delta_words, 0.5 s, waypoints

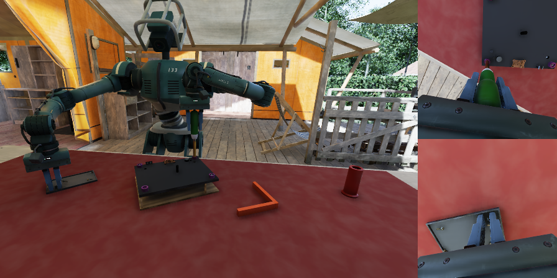R -513 353 573, 1 100 -1, -79 0 -61, 11. L -54 183 740, 0 100 1, -97 0 -23, 34. Base. Camera 370, 1 30 95, 100 -2 0

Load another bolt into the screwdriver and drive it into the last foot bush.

R down 2 L down 3 tipaway 0 close 34 B500499500
